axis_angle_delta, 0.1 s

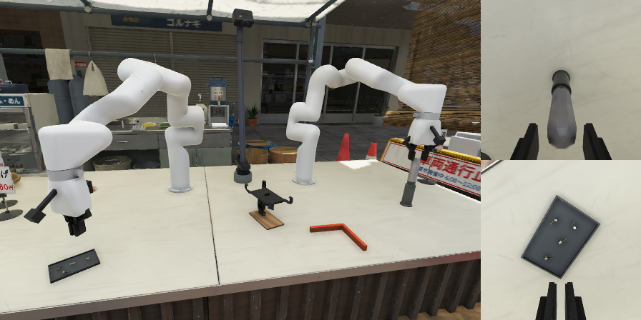R 542 -585 109, 0 0 -100, -46 -89 0, 8. L 392 671 233, 0 0 -100, -24 -97 0, 44. Camera 1206 -245 491, -94 18 -29, 18 98 2

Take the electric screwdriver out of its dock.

right position: 0.0 0.0 0.0; rotation: 0.37 0.58 0.73 0.1; gripper: 0.9
left position: -0.1 -0.1 -1.7; rotation: 0.09 -0.04 -1.00 0.8
